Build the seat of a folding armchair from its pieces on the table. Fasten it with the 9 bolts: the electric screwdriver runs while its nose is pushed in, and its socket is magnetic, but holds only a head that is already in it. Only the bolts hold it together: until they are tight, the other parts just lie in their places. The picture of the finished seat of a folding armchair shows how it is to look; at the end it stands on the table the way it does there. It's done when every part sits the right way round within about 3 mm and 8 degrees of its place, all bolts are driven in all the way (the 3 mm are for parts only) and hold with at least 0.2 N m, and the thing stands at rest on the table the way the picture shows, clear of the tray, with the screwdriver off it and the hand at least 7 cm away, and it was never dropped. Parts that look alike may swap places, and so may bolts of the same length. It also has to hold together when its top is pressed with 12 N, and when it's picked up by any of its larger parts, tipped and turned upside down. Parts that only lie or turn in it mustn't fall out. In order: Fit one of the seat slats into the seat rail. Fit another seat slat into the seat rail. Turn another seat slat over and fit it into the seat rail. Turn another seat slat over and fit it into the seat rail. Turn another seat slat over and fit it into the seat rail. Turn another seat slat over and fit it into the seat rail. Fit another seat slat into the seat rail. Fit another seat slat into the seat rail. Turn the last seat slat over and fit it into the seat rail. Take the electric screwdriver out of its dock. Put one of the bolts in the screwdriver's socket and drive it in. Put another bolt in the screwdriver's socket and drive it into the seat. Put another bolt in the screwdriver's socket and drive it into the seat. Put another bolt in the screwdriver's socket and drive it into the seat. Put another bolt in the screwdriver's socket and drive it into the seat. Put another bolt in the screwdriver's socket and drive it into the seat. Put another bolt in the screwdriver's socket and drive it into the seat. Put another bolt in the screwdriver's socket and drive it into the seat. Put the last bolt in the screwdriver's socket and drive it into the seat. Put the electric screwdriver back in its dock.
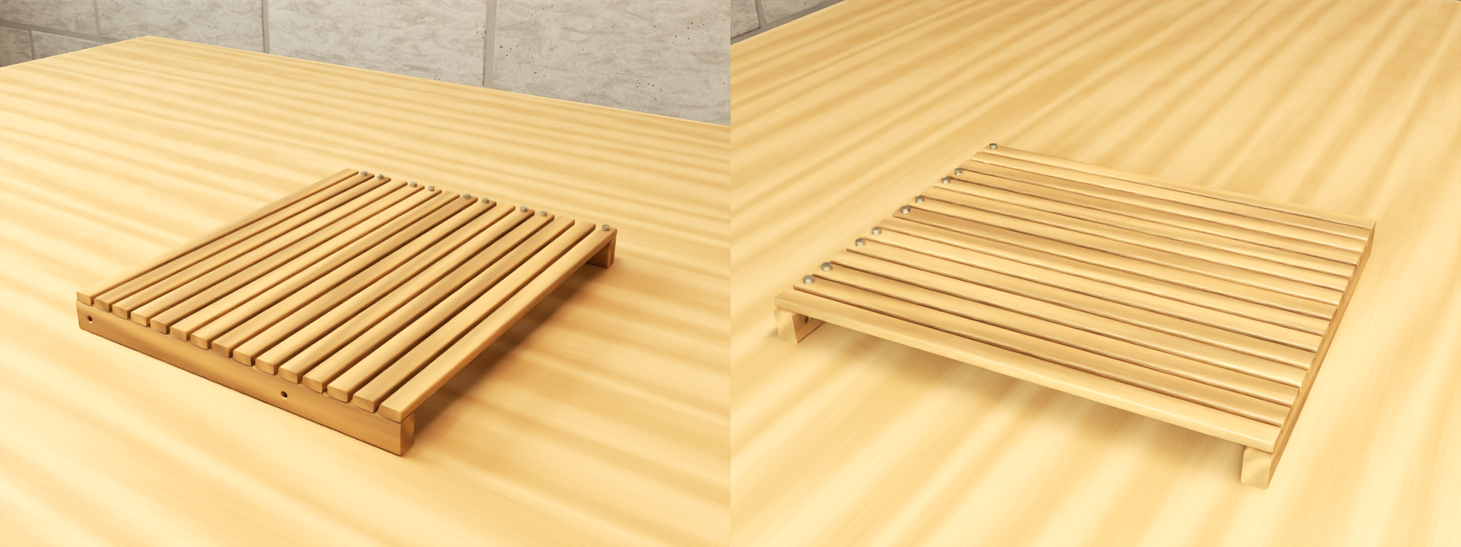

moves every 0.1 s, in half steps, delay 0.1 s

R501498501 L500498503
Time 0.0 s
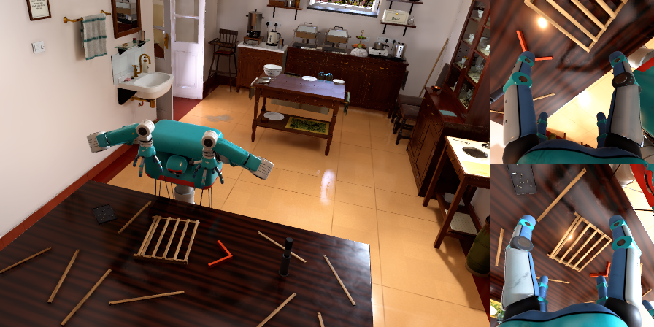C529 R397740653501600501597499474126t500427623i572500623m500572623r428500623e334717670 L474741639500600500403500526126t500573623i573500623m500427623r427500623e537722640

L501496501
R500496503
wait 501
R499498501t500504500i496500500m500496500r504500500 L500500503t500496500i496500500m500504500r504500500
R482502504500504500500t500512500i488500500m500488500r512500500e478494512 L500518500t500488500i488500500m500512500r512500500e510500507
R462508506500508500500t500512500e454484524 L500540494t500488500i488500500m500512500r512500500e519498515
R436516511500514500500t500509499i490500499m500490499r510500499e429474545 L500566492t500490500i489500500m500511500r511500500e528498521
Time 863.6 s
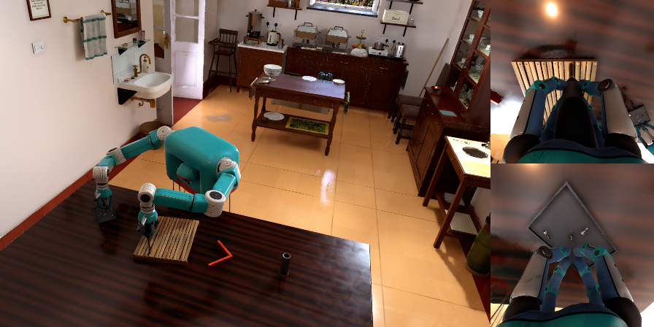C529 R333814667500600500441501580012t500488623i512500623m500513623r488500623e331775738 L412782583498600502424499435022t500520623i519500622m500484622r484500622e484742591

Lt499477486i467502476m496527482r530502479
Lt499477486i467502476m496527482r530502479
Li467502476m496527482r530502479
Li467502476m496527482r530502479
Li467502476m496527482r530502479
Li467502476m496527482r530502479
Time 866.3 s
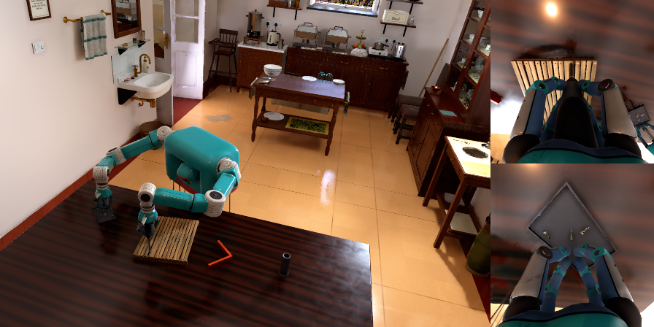C529 R333814667500600500441501580012t500488623i512500623m500513623r488500623e331775738 L412782583497600502424499435022t500520623i519500622m500484622r484500622e484742591

L501500501t499477486i467502476m496527482r530503479
L501500501t499477486i467502476m496527482r530503479
Lt499477486i467503476m496527482r530503479
L501498504t499477486i467503476m496527482r530503479
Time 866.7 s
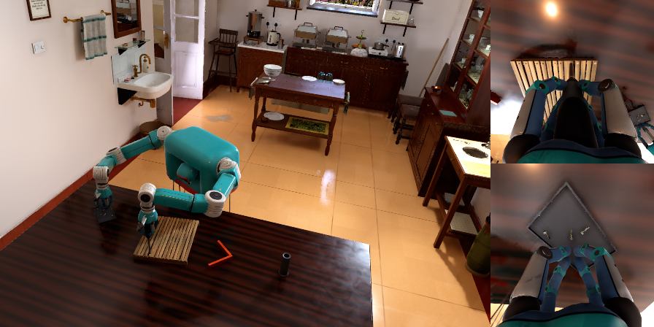C529 R333814667500600500441501580012t500488623i512500623m500513623r488500623e331775738 L412783583497600502424499435022t500520623i519500622m500484622r484500622e484743591

Lt499477486i467503476m496527482r530503479
L501498501i467503476m496527482r530503479
L501500501i467503476m496527482r530503479
L501500501i467503476m496527482r530503479
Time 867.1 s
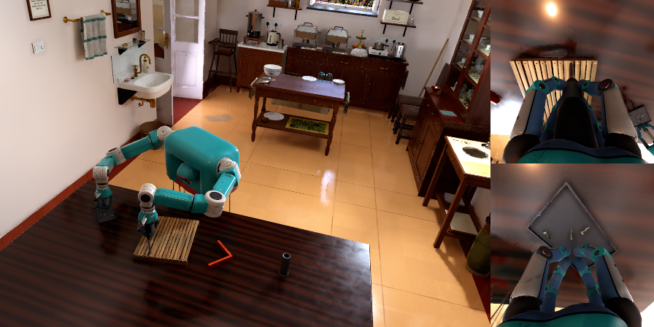C529 R333814667500600500441501580012t500488623i512500623m500513623r488500623e331775738 L412783584497600502424499435022t500520623i519500622m500484622r484500622e484743591

Li467503476m496527482r530503479
Lt499477486i467503475m496527482r530503478
Lt499477486i467503475m496527482r530503478
L501496501i467503476m496527482r530503479
Li467503476m496527482r530503479
Lt499477486i467503475m496527482r530503478
Lt499477486i467503475m496527482r530503478
Lt499477486i467503475m496527482r530503478
Lt499477486i467503475m496527482r530503478
L500496503t499477486i467503475m496527482r530503478
L499498501t499477486i467503475m496527482r530503478
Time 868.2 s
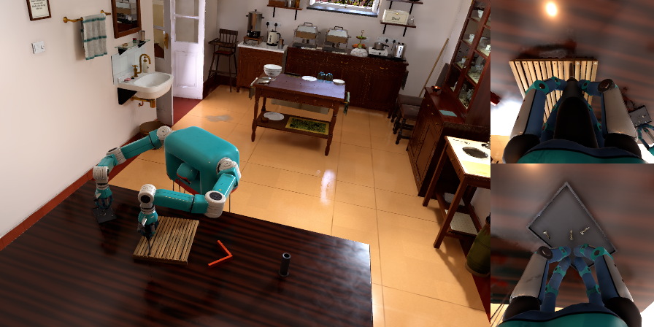C529 R333814667500600500441501580012t500488623i512500623m500513623r488500623e331775738 L412784584497600502424499435022t500520623i519500622m500484622r484500622e484743591

L497498503i467503476m496527482r530503479
L499498501t499477486i467503476m496527482r530503479
L499498501t499477486i467503475m496527482r530503478
Lt499477486i467503475m496527482r530503478
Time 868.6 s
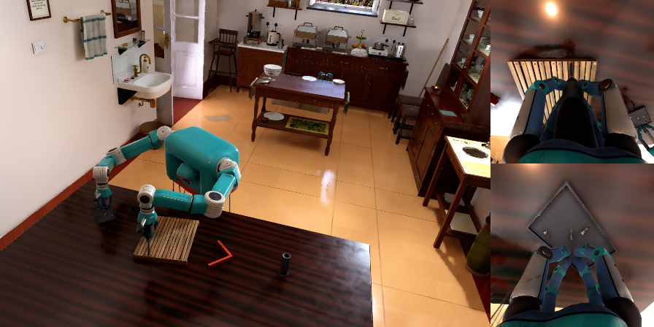C529 R333814667500600500441501580012t500488623i512500623m500513623r488500623e331775738 L411785584497600502424499435022t500520623i519500622m500484622r484500622e483744591

L501500501t499477486i467503475m496527482r530503478
L501500501t499477486i467503475m496527482r530503478
L501502501t499477487i467503476m496527482r530503479
Lt499477487i467503476m496527482r530503479
Lt499477487i467503476m496527482r530503479
Lt499477487i467503476m496527482r530503479
Lt499477487i467503476m496527482r530503479
Lt499477487i467503476m496527482r530503479
Lt499477487i467503476m497527482r530503479
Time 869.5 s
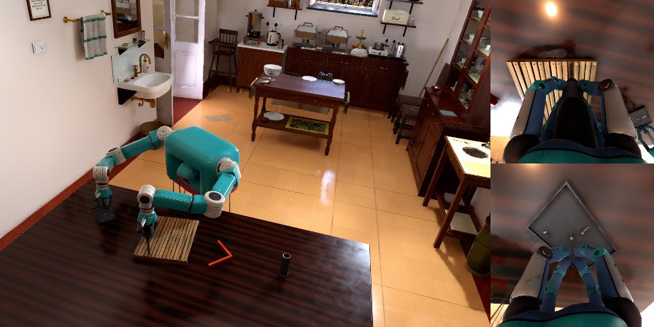C529 R333814667500600500441501580012t500488623i512500623m500513623r488500623e331775738 L411785584497600502424499435022t500520623i519500622m500484622r484500622e483744591

Lt499477487i467503476m497527483r530503479
Lt499477487i467503476m497526483r529503479
Lt499477487i467503476m497527482r529503479
Li467503476m497527482r530503479
Li467503476m497527482r529503479
Lt499477487i467503476m497526482r529503479
Lt499477487i467503476m497526482r529503479
Li467503476m497526483r529503479
Lt499477487i467503476m497526483r529503479
Lt499477487i466503476m497526483r529503479
Lt499477487i466503476m497526483r529503479
Lt499477487i467503476m497526483r529503479
Lt499477487i467503476m497526483r529503479
Lt499477487i466503476m497526483r529503479
Li466503476m497526483r529503479
Li466503476m497526483r529503479
Li466503476m497526483r529503479
Li466503476m497526483r529503479
Li466503476m497526483r529503479
Li466503476m497526483r529503479
Li466503476m497526483r529503479
Li466503476m497526483r529503479
Li466503476m497526483r529503479
Li466503476m497526483r529504479
Li466503476m497526483r529504479
Li466503476m497526483r529504479
Li466503476m497526483r529504479
Li466503476m497526483r529504479
Li466503476m497526483r529504479
Li466503476m497526483r529504479
Li466503476m497526483r529504479
Li466503476m497526483r529504479
Li466503476m497526483r529504479
Li466503476m497526483r529504479
Li466504476m497526483r529504479
Li466504476m497526483r529504479
Li466504476m497526483r529504479
Li466504476m497526483r529504479
Li466504475m497526482r529504479
Li466504475m497526482r529504479
Li466504476m497526483r529504479
Li466504476m497526483r529504479
Li466504476m497526483r529504479
Li466504476m497526483r529504479
Li466504476m497526483r529504479
Li466504476m497526483r529504479
Li466504476m497526483r529504479
Li466504476m497526483r529504480
Li466504476m497526483r529504480
Li466504476m497526483r529504479
Li466504476m497526483r529504479
Li466504476m497526483r529504479
Li466504476m497526483r529504479
Li466504476m497526483r529504479
Li466504476m497526483r529504479
Li466504476m497526483r529504479
Li466504476m497526483r529504479
Li466504475m497526483r529504479
Li466504475m497526483r529504479
L503506500i466504476m497526483r529504479
L504508502i466504476m497526483r529504479
Li466504476m497526483r529504479
L501508501i466504476m497526483r529504479
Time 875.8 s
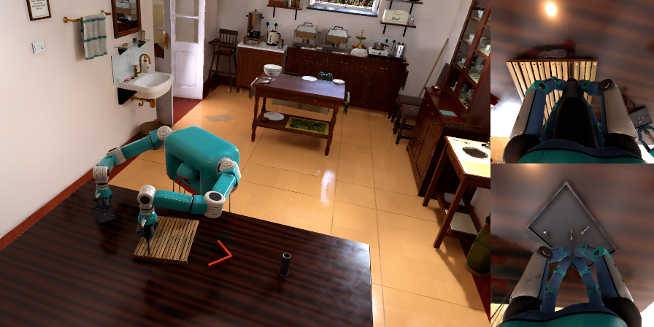C529 R333814667500600500441501580012t500488623i512500623m500513623r488500623e331775738 L411785584497600502424499435022t500520623i519500622m500484622r484500622e483744591

Li466504475m497526483r529504479
L500508500i466504475m497526483r529504479
Li466504475m497526483r529504479
L503508500t500477486i466504475m497526483r529504479
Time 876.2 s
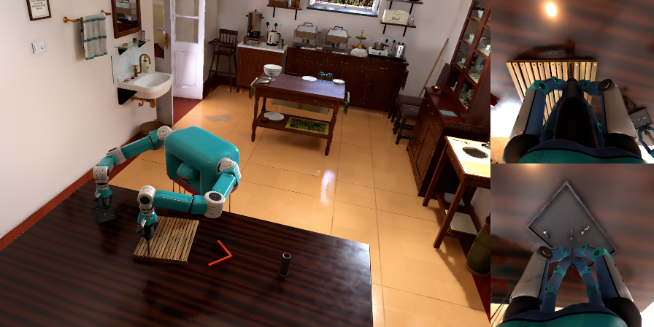C529 R333814667500600499441501580012t500488623i512500623m500513623r488500623e331775738 L411786584497600502424499435022t500520623i519500622m500484622r484500622e483744591

L504510502i466504475m497526483r529504479
Li466504475m497526483r529504479
Lt500477487i466504476m497526483r529504480
L501508501i466504476m498526483r529504480
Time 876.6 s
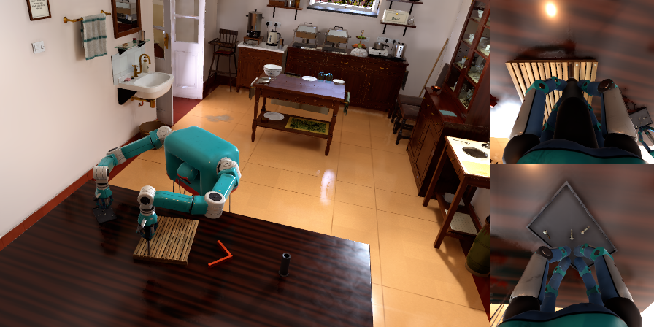C529 R333814667500600500441501580012t500488623i512500623m500513623r488500623e331775738 L411786584497600502424499435022t500520622i519500622m500484622r484500622e484745591

L500508503i466504476m498526483r529504480
L500510503i466504476m498526483r529504480
Li466504475m498526483r529504479
Li466504475m498526483r529504479
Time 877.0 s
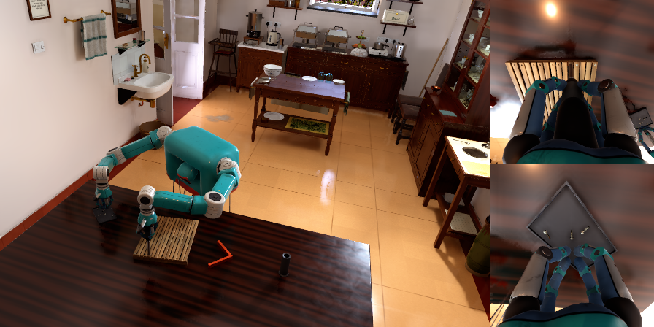C529 R333814667500600500441501580012t500488623i512500623m500513623r488500623e331775738 L411786584497600501424499435022t500520623i519500622m500484622r484500622e483745591

Li466504475m498526483r529504479
L503510500i466504476m498526483r529504480
Li466504476m498526484r529504480
Li466504476m498526484r529504480
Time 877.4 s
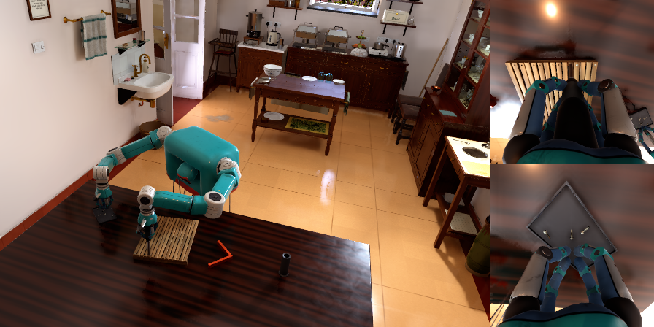C529 R333814667500600499441501580012t500488623i512500623m500513623r488500623e331775738 L411787584497600501424499435022t500520623i519500622m500484622r484500622e483745591

Li466504476m498526483r529504480
L501508501i466504476m498526483r529504480
Li466504475m498526483r529504479
Li466504475m498526483r529504479
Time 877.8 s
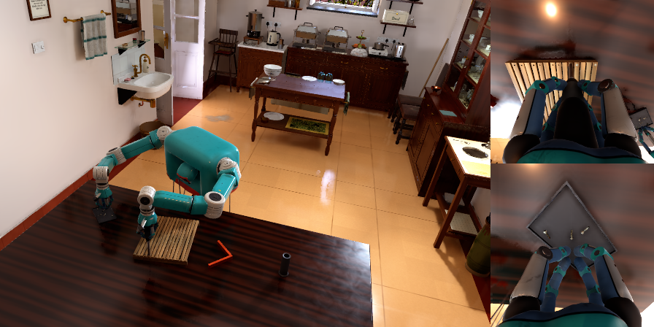C529 R333814667500600500441501580012t500488623i512500623m500513623r488500623e331775738 L411787584497600501424499435022t500520623i519500622m500484622r484500622e483745591

L503508503500500500500i466504476m498526483r529504480
L505510506497500503500i466504476m498526483r529504480
L510512507494500505500i466504476m498526484r529504480
L511512509494500508500i466504475m498526483r529504479
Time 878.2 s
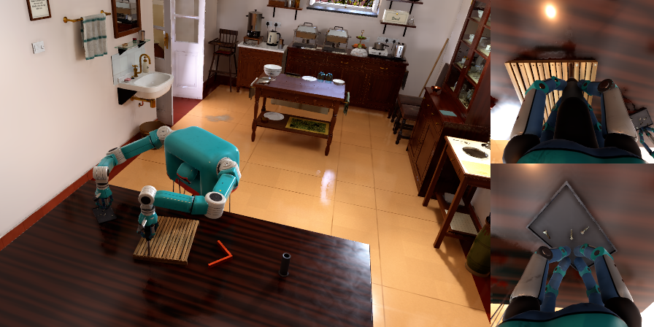C529 R333814667500600499441501580012t500488623i512500623m500513623r488500623e331775738 L411787584496600499424496435022t500520623i519500622m500484622r484500622e484745590

L508512506i466504476m498526483r529504480
L506514503499500501500t500477486i466504475m498526483r529504479
Lt500477487i466504476m498526484r529504480
Li466504476m498526484r529505480
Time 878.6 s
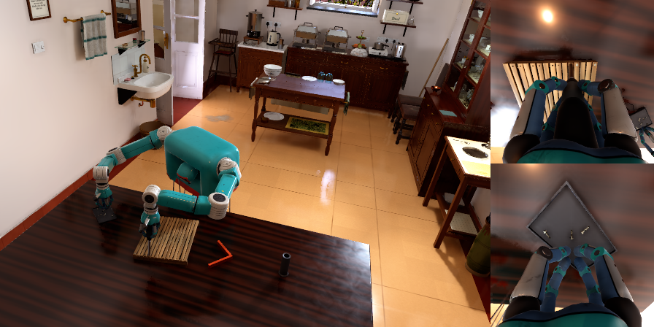C529 R333814667500600499441501580012t500488623i512500623m500513623r488500623e331775738 L412787585492600496424492435022t500520622i519500622m500484622r484500622e488745590

Li466504476m498526484r529505480
Li466504476m498526484r529505480
Li466504476m498526484r529505480
L501514501i466504476m498526484r529505480
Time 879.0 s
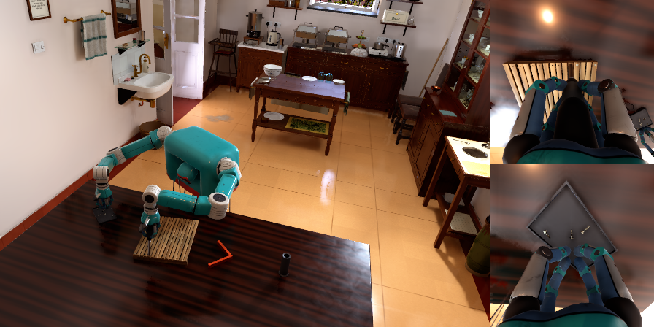C529 R333814667500600499441501580012t500488623i512500623m500513623r488500623e331775738 L413787585492600496424492435022t500520623i519500622m500484622r484500622e488745590

Li466504476m498526484r529505480
Li466504476m498526484r529505480
Li466504476m498526484r529505480
Li466504476m498526484r529505480
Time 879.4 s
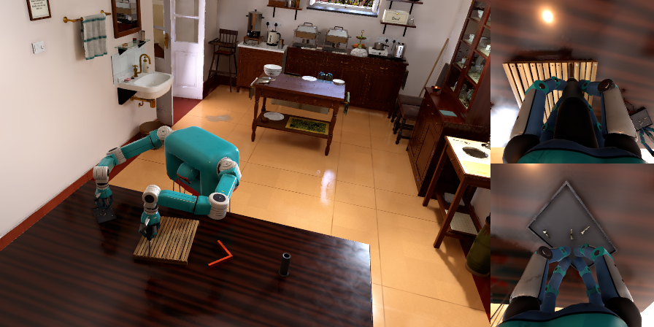C529 R333814667500600499441501580012t500488623i512500623m500513623r488500623e331775738 L412787585492600496424492435022t500520623i519500622m500484622r484500622e488745590

Li466504476m498526484r529505480
Li466504476m498526484r529505480
L500514500i466504476m498526484r529505480
Li466504476m498526484r529505480
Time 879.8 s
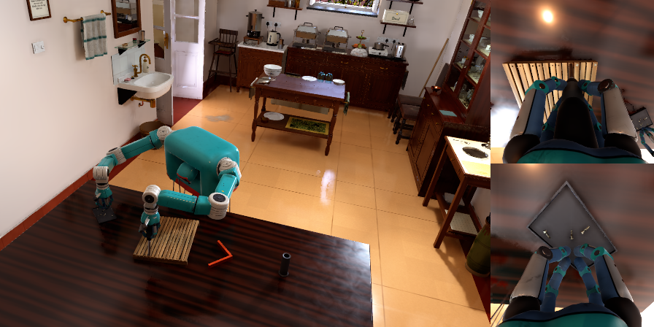C529 R333814667500600499441501580012t500488623i512500623m500513623r488500623e331775738 L412787585492600496424492435022t500520623i519500622m500484622r484500622e488745590

Li466504475m498526483r529505480
Li466504476m498526484r529505480
Li466504476m498526484r529505480
Li466504476m498526484r529505480
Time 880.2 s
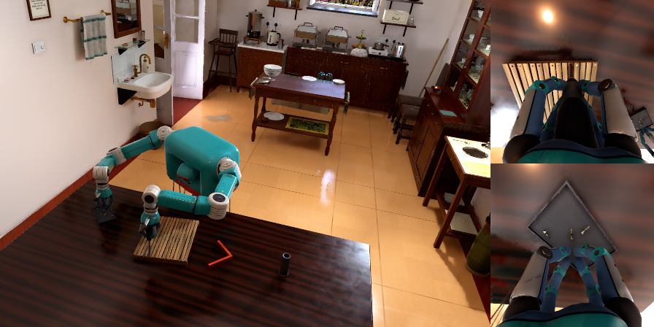C529 R333814667500600499441501580012t500488623i512500623m500513623r488500623e331775738 L412788585493600496424492435022t500520623i519500622m500484622r484500622e488745590

Li466504475m498526483r529505480
L503514500i466504476m498526484r529505480
Li466504476m498525484r529505480
Li466505476m498525484r529505480
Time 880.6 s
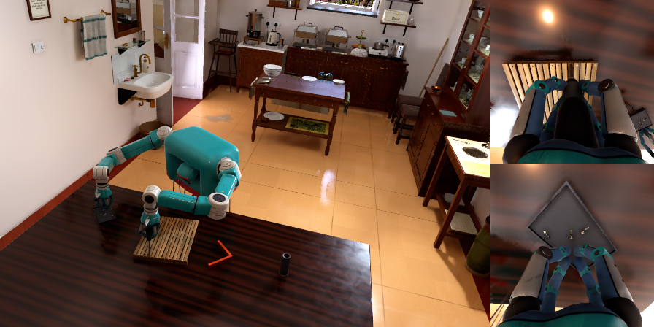C529 R333814667500600499441501580012t500488623i512500623m500513623r488500623e331775738 L412788585492600496425492435022t500520623i519500622m500484622r484500622e488745590

L501514501i466505475m498525483r529505480
Li466505475m498525483r529505480
Li466505476m498525484r529505480
Li466505476m498525484r528505480
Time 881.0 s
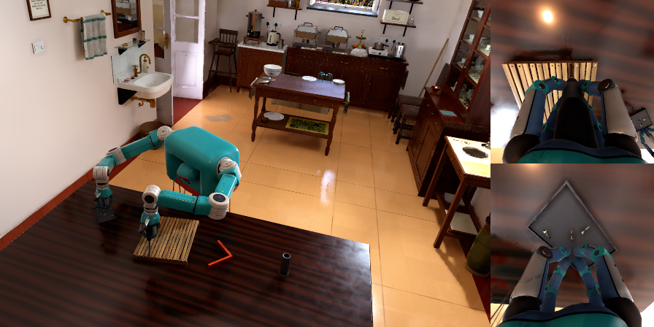C529 R333814667500600499441501580012t500488623i512500623m500513623r488500623e331775738 L412788585492600496424492435022t500520623i519500622m500484621r484500622e488745590

Li466505476m498525484r528505480
Li466505476m498525484r528505480
Li466505475m498525484r528505480
Li466505475m498525484r528505480
Li466505475m498525484r528505480
Lt500479488i468505478m498523486r526505483
Lt500484492i475505485m498515492r519506490
Lt500488494i480505489m498510495r513506493
L501514499500500500500t500490496i484504492m498507497r510505495
Lt500492497i486503494m498505498r508504496
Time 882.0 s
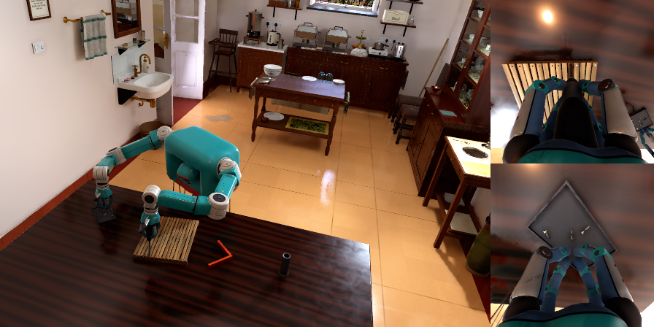C529 R333814667500600499441501580012t500488623i512500623m500513623r488500623e331775738 L412788585492600496424492435023t500520623i520500622m500484622r484500622e488745590

L501514499499500501500t500493498i489503496m498504499r507504498
Lt500494498i490502497m498503499r506503498
L500514497497500500500t500495498i491502497m498503499r505503498
L500514497497500500500i492502497m498502499r504502498
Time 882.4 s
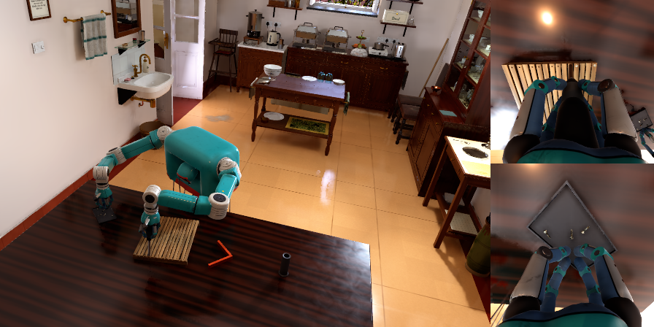C529 R333814667500600499441501580012t500488623i512500623m500513623r488500623e331775738 L412788585491600495424490436025t500520623i520500623m500482622r483500622e488745590

Lt500496498i493502497m498502499r504502498
Li493501498m498503500r504502499
Lt500497499i494501498m499503500r504502499
Li494501498m499503499r503502499
Li494501498m499503499r503502499
Li494501498m499503499r503502499
Li494501498m499503499r504501499
Li494501498m498503499r504501499
Li494501498m498503499r504501499
Lt500491496i485501493m498513494r513502494
Lt500483491i473501485m498524486r523502486
Lt500477486i466501477m498531478r531502478
Li466501477m498531479r530501479
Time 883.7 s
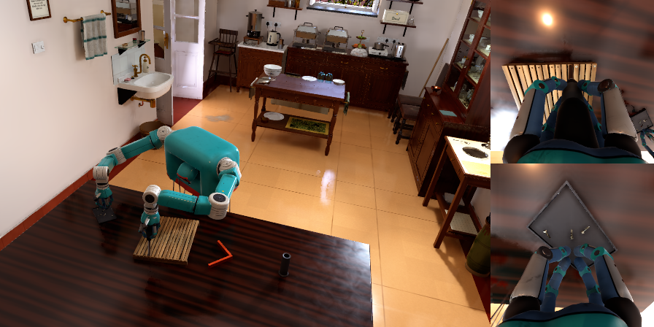C529 R333814667500600499441501580012t500488623i512500623m500513623r488500623e331775738 L412788585492599494424490436023t500519622i519500622m500483622r483500622e488745590

L501508499i467501477m498530479r530501480
L500500497t500478487i467501477m498530479r529501480
L500496497i467501477m498530479r529501480
Li467501477m498530479r529501479
Li467501477m498530479r529501480
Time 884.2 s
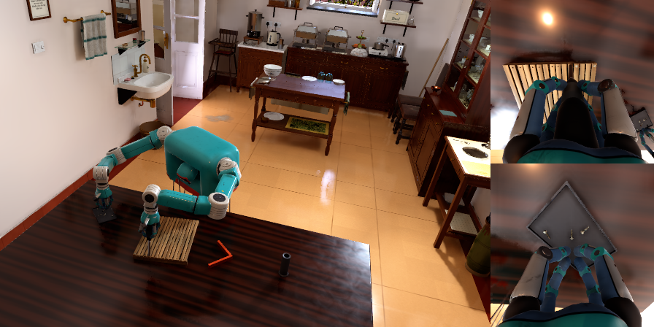C529 R333814667500600500441501580012t500488623i512500623m500513623r488500623e331775738 L412787585492600495424490436023t500519622i519500622m500483622r484500622e488745590

L501502499i467501477m498530479r529501480
Li467501477m498530479r529501480
Li467501477m498530479r529501480
Li467501477m498530479r529501480
Lm498530479r529501480
Lm498530479r529501480
Lm498530479r529501480
Lm498530479r529501480
Lm498530479r529501480
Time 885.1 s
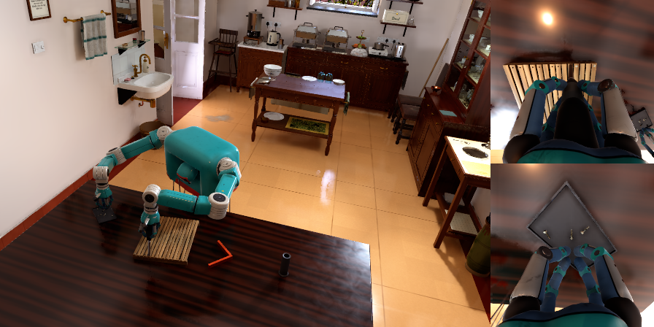C529 R333814667500600500441501580012t500488623i512500623m500513623r488500623e331775738 L412787585492600495424490436023t500519622i519500622m500483622r484500622e488745590

Lm498530479r529501480
Lm498530479r529501480
Lm498530479r529501480
Lm498530479r529501480
Lm498530479r529501480
Lm498530479r529501480
Lm498530479
Lm498530479
Lm498530479
Lm498530479
Lm498530479
Lm498530479
Lm498530479
Lm498530479
Lm498530479
Lm498530479
Lm498530479
Lm498530479
Lm498530479
Lm498530479
Lm498530479
Lm498530479
Lm498530479
Lm498530479
Lm498530479
Lm498530479
Lm498530479
Lm498530479
Lm498530479
Lm498530479
Li467499478m498530479
Li467499478m498530479
Li467499478m498530479
Li467499477m498530478
Li467499477m498530478
Li467499478m498530479r529499480
Li467499478m498530479r529499480
Li467499478m498530479r529499480
Li467499477m498530478r529499480
Li467499477m498530478r529499480
Li467499477m498530478r529499480
Li467499477m498530478r529499480
Li467499477m498530478r529499480
Li467499477m498530478r529499480
Li467499477m498530478r529499480
Li467499477m498530478r529499480
Li467499477m498530478r529499480
Li467499477m498530478r529499480
Li467499477m497530478r529499480
Li467498477m497530478r529499480
Li467498477m497530478r529499480
Lt499478488i467498478m497530478r529499480
Li467498478m497530478r529499480
Li467498478m497530478r529499480
Li467498477m497530478r529499480
Li467498477m497530478r529499480
R500502492 Li467498477m497530478r529499480
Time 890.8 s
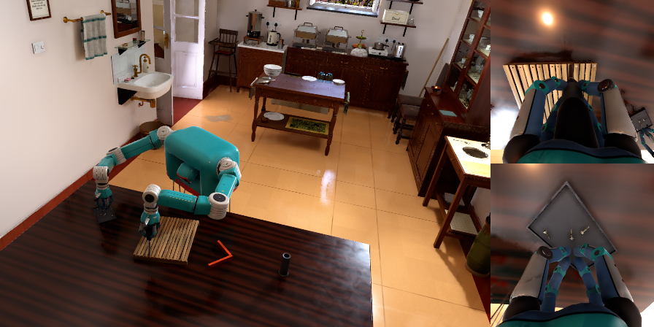C529 R333814667500600500441501580012t500488623i512500623m500513623r488500623e331775738 L412787585492600495424490436023t500519622i519500622m500483622r484500622e488745590

R498510480 Li467498477m497530478r529499480
R497516473 Li467498477m497530478r529498480
R497520470 Li467498478m497530478r529498480
R498518477 Li467498478m497530478r529498480
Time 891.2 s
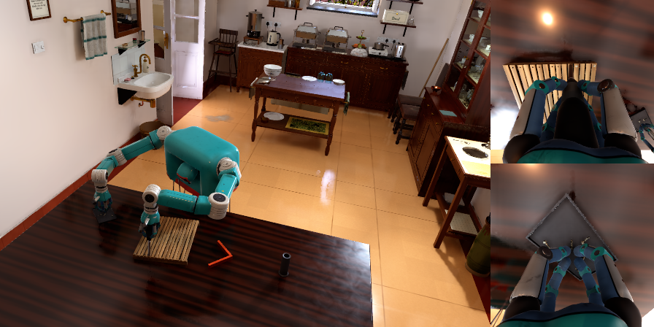C529 R332818662501600500441501581012t500488623i512500623m500513623r488500623e332776735 L412787585492600495424490436023t500519622i519500622m500483622r484500622e488745590

R500514489 Li467498478m497530478r529498480
R502510496 Li467498478m497531478r529498480
R501510499 Li467498478m497531478r529498480
R501506501 Li467498478m497531478r529498480
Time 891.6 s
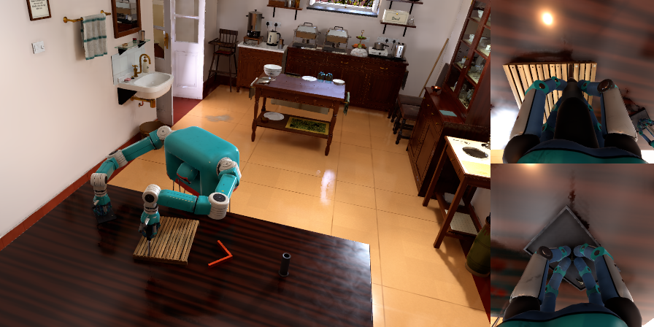C529 R332821660500600500441501580012t500488623i512500623m500513623r488500623e334777732 L412787585492600495424490436023t500519622i519500622m500483622r484500622e488745590

R501500501 Li467498478m497531478r529498480
Li467498478m498531478r529498480
Li467498478m498531478r529498480
Li467498478m498531478r529498480
Li467498478m498531478r529498480
Li467498478m498531478r529498480
R500498500 Li467498478m498531478r529498480
R500498500499500499500 Li467498478m498531478r529498480
R500500500 Li467498478m498531478r529498480
